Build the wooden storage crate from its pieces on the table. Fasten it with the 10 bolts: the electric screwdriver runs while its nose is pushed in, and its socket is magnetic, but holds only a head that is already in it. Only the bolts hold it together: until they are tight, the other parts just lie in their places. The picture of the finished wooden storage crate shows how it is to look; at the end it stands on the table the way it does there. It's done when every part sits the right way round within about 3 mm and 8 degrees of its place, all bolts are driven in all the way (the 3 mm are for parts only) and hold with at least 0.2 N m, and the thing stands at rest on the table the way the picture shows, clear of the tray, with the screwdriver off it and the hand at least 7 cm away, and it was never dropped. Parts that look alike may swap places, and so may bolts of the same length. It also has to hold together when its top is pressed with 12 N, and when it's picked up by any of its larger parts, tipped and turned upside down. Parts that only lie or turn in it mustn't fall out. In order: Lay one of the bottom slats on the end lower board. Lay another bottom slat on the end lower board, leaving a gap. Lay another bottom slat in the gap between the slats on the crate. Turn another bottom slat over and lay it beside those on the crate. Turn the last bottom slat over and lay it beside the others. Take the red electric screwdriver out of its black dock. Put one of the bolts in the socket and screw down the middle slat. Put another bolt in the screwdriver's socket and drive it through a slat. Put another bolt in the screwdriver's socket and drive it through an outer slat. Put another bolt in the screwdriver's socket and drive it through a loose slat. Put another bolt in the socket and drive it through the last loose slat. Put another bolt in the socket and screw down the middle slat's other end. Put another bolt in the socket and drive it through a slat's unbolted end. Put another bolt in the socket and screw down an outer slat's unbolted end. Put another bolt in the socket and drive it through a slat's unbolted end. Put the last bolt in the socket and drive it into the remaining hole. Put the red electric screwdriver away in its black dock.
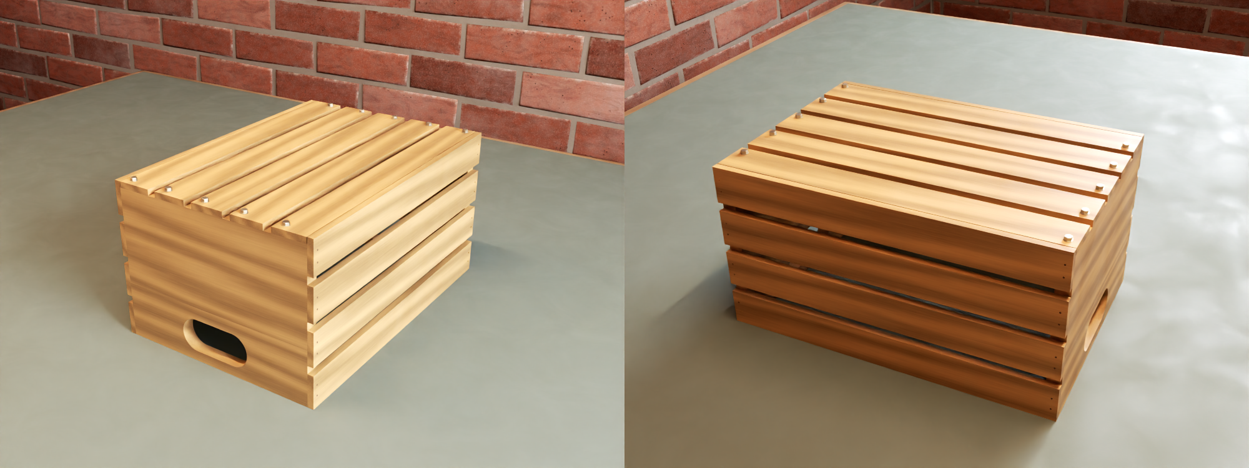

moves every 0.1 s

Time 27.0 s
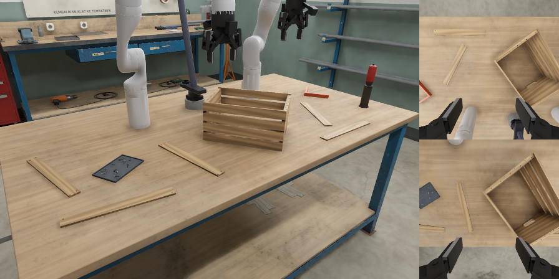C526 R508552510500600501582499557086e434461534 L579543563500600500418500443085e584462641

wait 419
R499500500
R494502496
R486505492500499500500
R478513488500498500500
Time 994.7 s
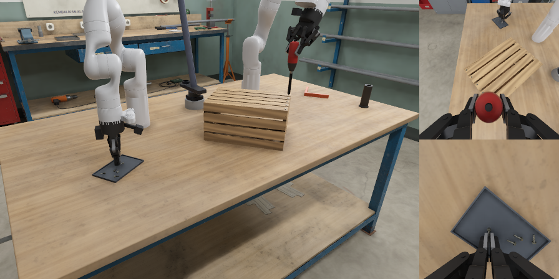C526 R419629475501600499522499403002e408476502 L576550543454583469444500583037e583462637

hold
hold
Le496499498
L500505500
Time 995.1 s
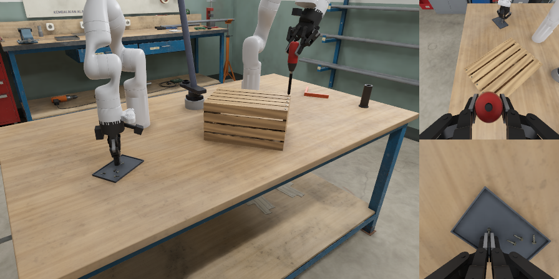C526 R419629475501600499522499403002e408476502 L576550543454583469444500583037e583462636

L499505500
hold
L500505500
L500506500
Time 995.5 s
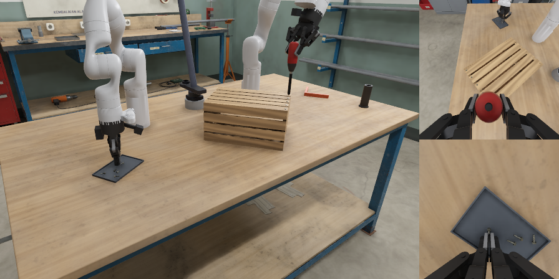C526 R419629475501600499522499403002e408476502 L576550542454583469444500583037e582462636

hold
hold
L501506500
hold
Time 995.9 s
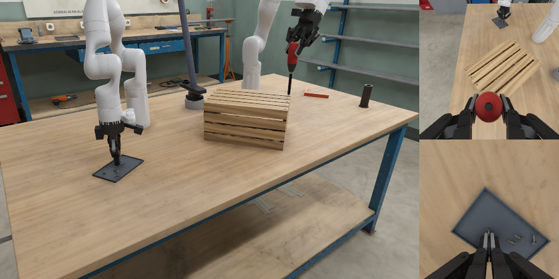C526 R419629475501600499522499403002e408476502 L576551542454583469444500583037e582462636

L501506500
L501507500
hold
L501506501
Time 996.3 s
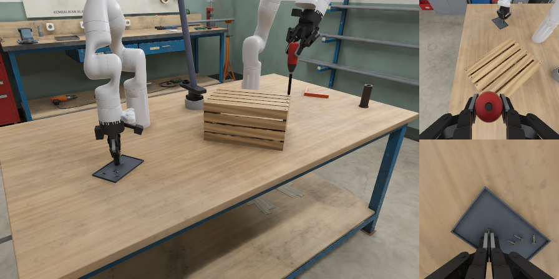C526 R419629475501600499522499403002e408476502 L576551542454583469444500583037e582462636

hold
hold
L501506500
hold
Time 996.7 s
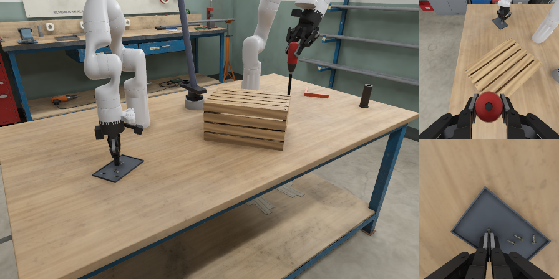C526 R419629475501600499522499403002e408476502 L576551542454583469444500583037e582462636

L501507500
hold
hold
hold
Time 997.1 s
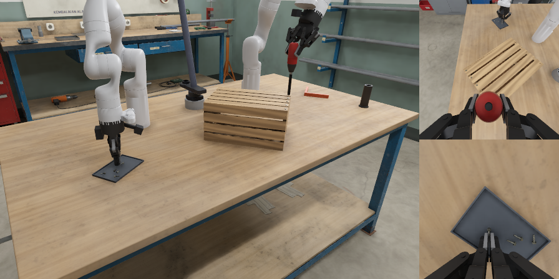C526 R419629475501600499522499403002e408476502 L576551542454583469444500583037e583462636

hold
hold
hold
hold
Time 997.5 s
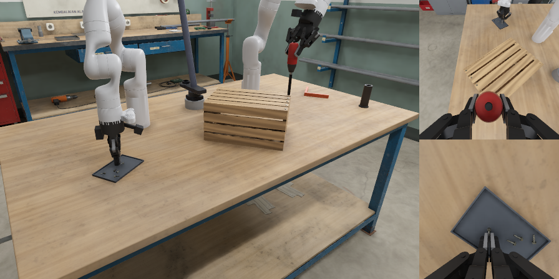C526 R419629475501600499522499403002e408476502 L576551542453583469444500583037e583462636

hold
L501507501
hold
hold
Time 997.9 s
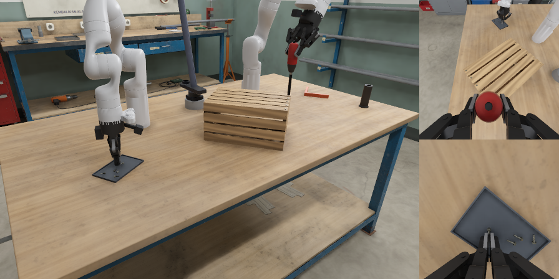C526 R419629475501600499522499403002e408476502 L576551542453583469444500583037e583462636

hold
hold
hold
hold
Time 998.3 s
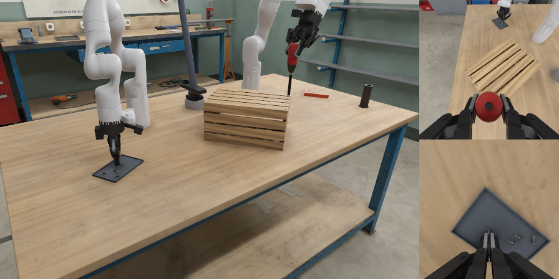C526 R419629475501600499522499403002e408476502 L576551542453583469444500583037e583462636

hold
L501507501
hold
hold
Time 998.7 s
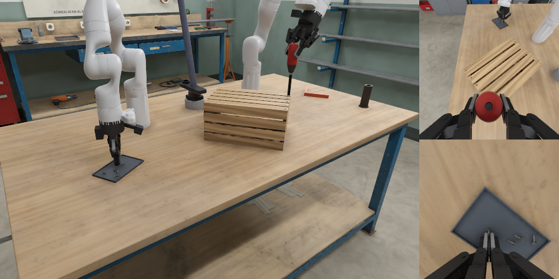C526 R419629475501600499522499403002e408476502 L576551542454583469444500583037e583462636

hold
hold
hold
hold
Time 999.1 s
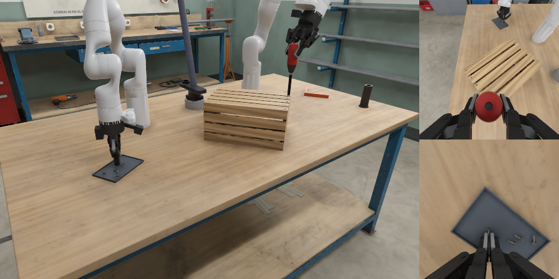C526 R419629475501600499522499403002e408476502 L576551542454583469444500583037e583462636

hold
hold
hold
hold
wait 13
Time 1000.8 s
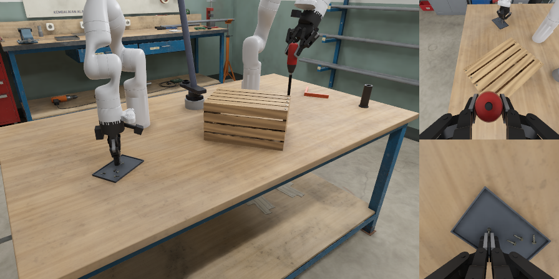C526 R419629475501600499522499403002e408476502 L576551542454583469444500583037e582462636

hold
hold
hold
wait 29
R500499500 L502505500
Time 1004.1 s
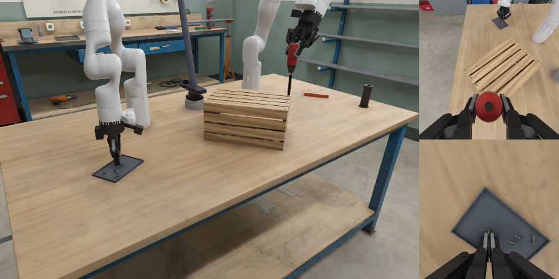C526 R419629475501600499522499403002e408476502 L576551542454583469444500583037e583462636

R500491500 L502496500
R501481498500500499500 L502485500
R508471494502499495500 L501478501
R518466490505498491500 L498471498
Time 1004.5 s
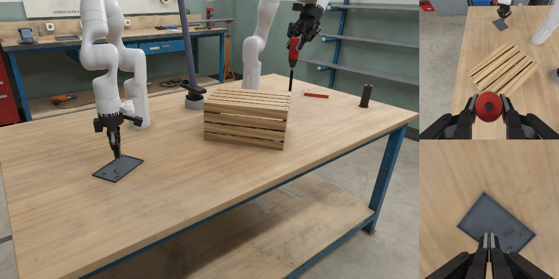C526 R422619473505600501523499403002e405473508 L576545543454583469444500583037e581462637

R531469485508496485500 L483477489
R541477482511494479500 L467483478
R547483482512494476500 L456491471
R549485483512494476500 L456498469
